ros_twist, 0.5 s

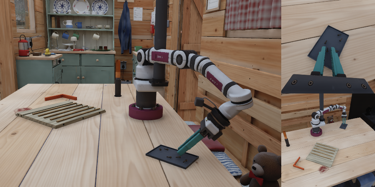R -49 475 792, 63 -22 -74, -33 -94 0, 16. Camera 188 1221 1149, -13 -97 -22, -99 12 2

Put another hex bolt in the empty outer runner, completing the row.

twist: {linear: {x: 0.003, y: 0.000, z: -0.018}, angular: {x: 0.00, y: 0.00, z: 0.00}}
gripper: {position: 0.027}
